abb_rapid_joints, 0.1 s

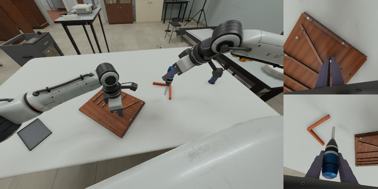R joints 101 81 -92 130 -100 67 -147, 460 -285 182, 51 18 -84, -33 95 0, 37. L joints 75 12 -83 94 76 -95 164, 418 -5 39, 0 0 -100, -99 11 0, 6. Torso joints 291. Base. Head -20 50. Camera 143 -26 495, 60 -22 -77, -34 -94 0
T_ROB_R: MoveAbsJ [101.1,80.9,-92.4,130.0,-100.5,67.3,-146.8], vmax, fine, tool0;
T_ROB_R: g_MoveTo 37.4;
T_ROB_L: MoveAbsJ [75.3,12.1,-83.2,93.9,75.6,-94.5,164.3], vmax, fine, tool0;
T_ROB_L: g_MoveTo 5.9;
Set_torso [291.0];
Set_base [0.0,0.0,0.0];
Set_head [-19.9,50.1];

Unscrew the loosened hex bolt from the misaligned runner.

T_ROB_R: MoveAbsJ [101.2,81.0,-92.3,130.1,-100.3,67.4,-146.8], vmax, fine, tool0;
T_ROB_R: g_MoveTo 27.4;
T_ROB_L: MoveAbsJ [75.4,12.1,-83.1,94.1,75.6,-94.6,164.4], vmax, fine, tool0;
T_ROB_L: g_MoveTo 0.1;
Set_base [0.0,0.1,0.0];
